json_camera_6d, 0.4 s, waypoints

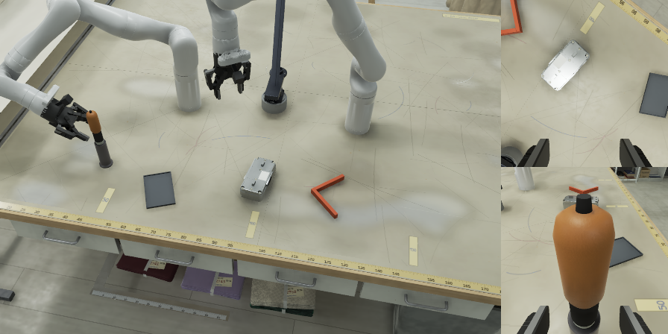R -546 -125 1752, 83 49 26, -21 71 -67, 62. L -64 -228 1546, 2 70 71, -92 29 -26, 62. Camera 1328, -1 -69 -72
{"right": {"position": [-0.546, -0.125, 1.752], "rotation": [0.511, -0.508, -0.693, -0.209, 0.709, -0.674], "gripper": 0.062}, "left": {"position": [-0.064, -0.228, 1.546], "rotation": [0.392, 0.651, -0.650, -0.920, 0.295, -0.259], "gripper": 0.062}}

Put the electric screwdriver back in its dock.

{"right": {"position": [-0.581, -0.146, 1.742], "rotation": [0.515, -0.513, -0.687, -0.204, 0.705, -0.679], "gripper": 0.062}, "left": {"position": [-0.064, -0.228, 1.546], "rotation": [0.397, 0.650, -0.648, -0.917, 0.295, -0.267], "gripper": 0.062}}
